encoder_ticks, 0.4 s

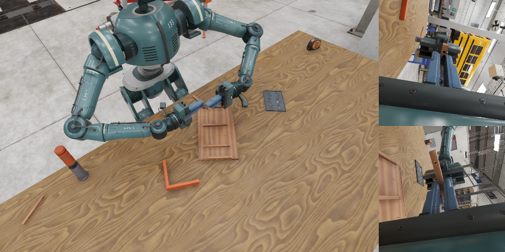R joints 46 51 -70 111 -22 34 -10, 384 -9 172, 0 100 0, 0 0 100, 9. L joints 62 49 -88 104 -3 36 -24, 415 12 172, 0 -100 0, 0 0 100, 9. Torso joints 338. Base. Camera 926 -431 851, -54 35 -76, 62 78 -7
2567,2623,1247,3307,1796,2430,1932,9,2751,2611,1052,3229,2014,2454,1777,9,338,0,0,2048

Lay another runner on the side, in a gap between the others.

2567,2624,1247,3307,1796,2430,1932,0,2751,2611,1052,3229,2014,2454,1777,28,338,0,0,2048
